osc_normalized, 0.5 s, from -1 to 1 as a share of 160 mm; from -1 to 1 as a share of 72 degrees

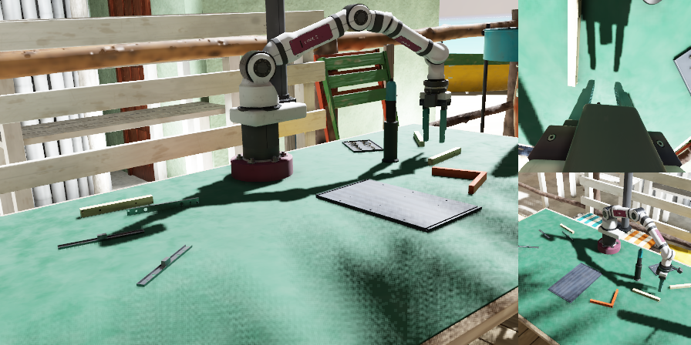R 186 506 43, 1 0 -100, -97 -23 0, 38. Camera 1165 -850 396, -78 56 -26, 60 80 -5

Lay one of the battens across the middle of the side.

[0.111, -0.060, 0.173, 0.001, -0.001, -0.013, 0.06]
